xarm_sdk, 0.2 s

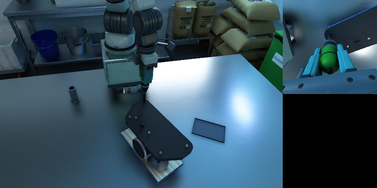R 311 28 1042, -1 0 -100, 98 18 -1, 35. Camera 883 -114 1517, -70 16 -69, 20 98 2
arm.set_servo_cartesian([311.4, 28.1, 1042.0, -179.7, 0.0, 100.4])
arm.set_gripper_position(318)

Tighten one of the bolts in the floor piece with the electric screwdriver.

arm.set_servo_cartesian([311.4, 28.0, 1039.0, -179.8, -0.3, 100.4])
arm.set_gripper_position(233)
